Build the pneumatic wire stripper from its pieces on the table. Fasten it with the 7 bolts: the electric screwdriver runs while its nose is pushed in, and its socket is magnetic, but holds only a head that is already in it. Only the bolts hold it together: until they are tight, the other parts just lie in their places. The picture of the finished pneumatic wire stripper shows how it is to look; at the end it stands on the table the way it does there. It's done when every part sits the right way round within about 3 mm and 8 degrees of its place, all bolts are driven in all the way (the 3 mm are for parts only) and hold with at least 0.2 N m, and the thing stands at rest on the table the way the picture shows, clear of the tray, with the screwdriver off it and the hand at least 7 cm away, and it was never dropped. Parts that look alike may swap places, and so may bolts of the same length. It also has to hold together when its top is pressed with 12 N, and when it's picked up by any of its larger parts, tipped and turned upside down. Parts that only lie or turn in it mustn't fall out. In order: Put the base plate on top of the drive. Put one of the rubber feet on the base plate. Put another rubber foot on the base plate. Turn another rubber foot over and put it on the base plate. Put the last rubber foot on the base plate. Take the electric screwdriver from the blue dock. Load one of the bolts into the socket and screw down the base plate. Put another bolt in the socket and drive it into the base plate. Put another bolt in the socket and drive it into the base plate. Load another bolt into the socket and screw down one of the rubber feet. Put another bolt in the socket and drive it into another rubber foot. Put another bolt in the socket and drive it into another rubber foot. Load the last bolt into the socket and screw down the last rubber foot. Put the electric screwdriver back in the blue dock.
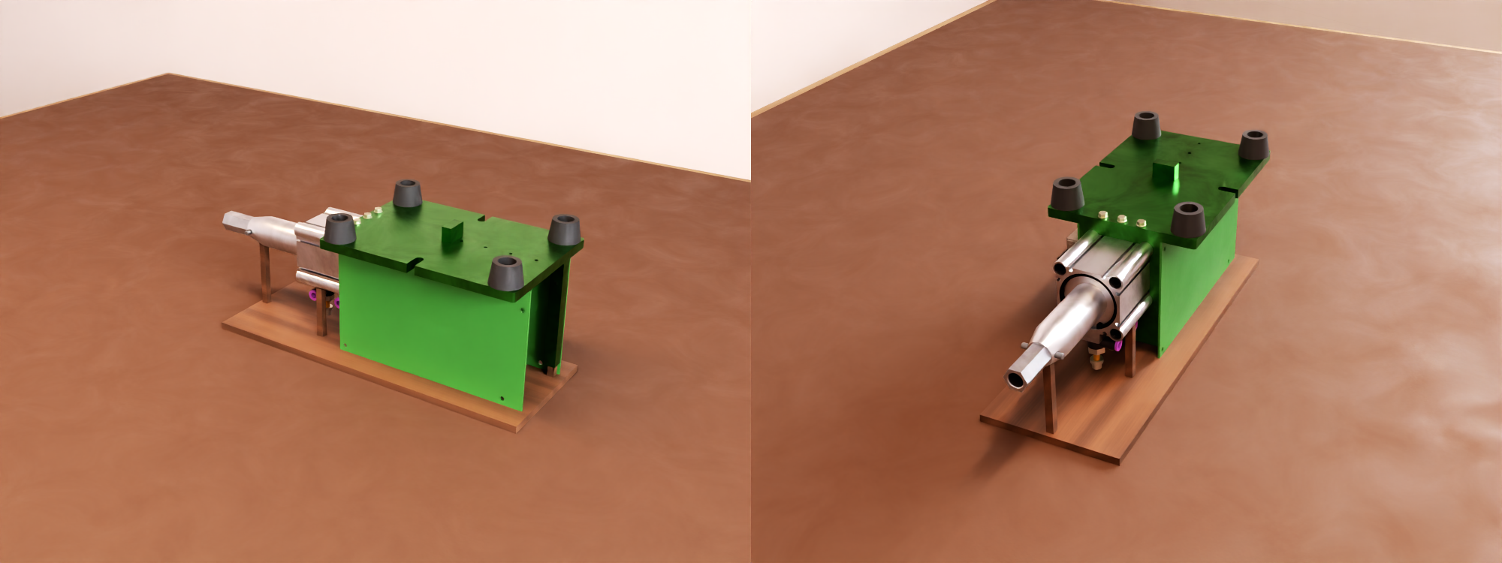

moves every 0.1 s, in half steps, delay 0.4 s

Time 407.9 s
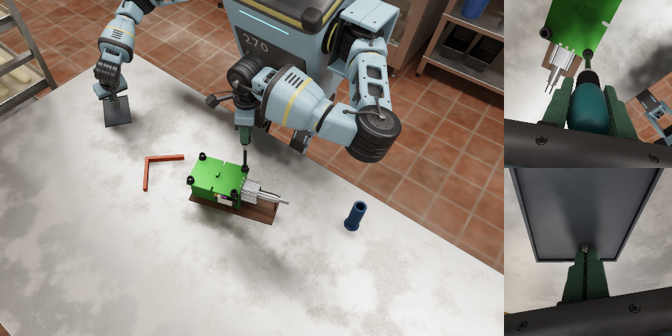C554 R369765523475591534419500441002e404687573 L498699423499600500507500600034e566652385

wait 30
R502498501 L498506499
R502484501 L497510501
R503468497496502498500 L497512501
R508456491491504496500 L500512500
R517458481487504494500 L500512500
R525464472483504493500 L500510500
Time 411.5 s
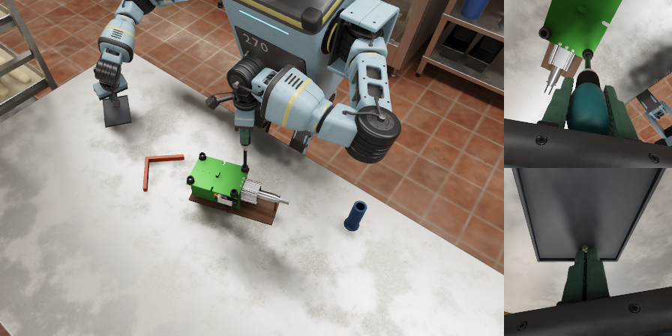C554 R369763524475591534419500441002e403686574 L498700423500600500507500600034e566653385

R529476467483506493500 L500510500
R533486464483506493500
R536490461483504493500e498494499
R537488459483504493500
R535488458485506494500
